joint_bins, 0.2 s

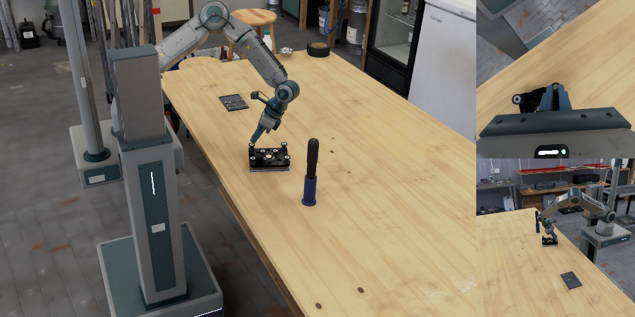R joints 85 54 -41 96 33 76 162, -99 -405 81, 26 43 -87, 85 -53 -1, 11. Torso joints 496. Base. Camera -1564 210 1006, 79 -30 -54, -36 -93 -1

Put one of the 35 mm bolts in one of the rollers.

128 129 128 128 128 127 128 0 128 128 128 128
